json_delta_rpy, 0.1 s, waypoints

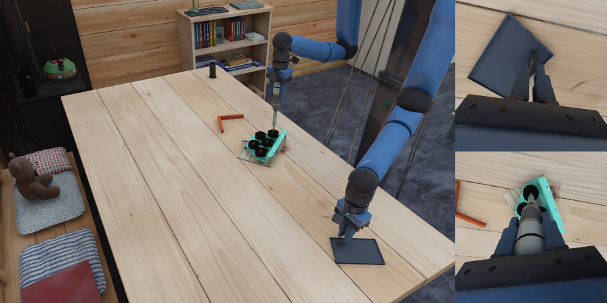R 315 -239 233, 0 1 -100, -35 94 1, 36. L 451 348 45, 1 0 -100, 0 -100 0, 13. Base. Camera 1120 784 891, -39 -70 -60, -88 48 1

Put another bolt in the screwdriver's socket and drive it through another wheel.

{"right": {"position": {"x": -0.9, "y": -0.8, "z": 0.0}, "rotation": {"roll": 0.2, "pitch": 0.0, "yaw": -0.1}, "grip": 0.00}, "left": {"position": {"x": 0.0, "y": -0.1, "z": -0.1}, "rotation": {"roll": 0.0, "pitch": -0.1, "yaw": -0.4}}, "base": {"forward": 0.0, "left": 0.6, "turn_left": 0.0}}
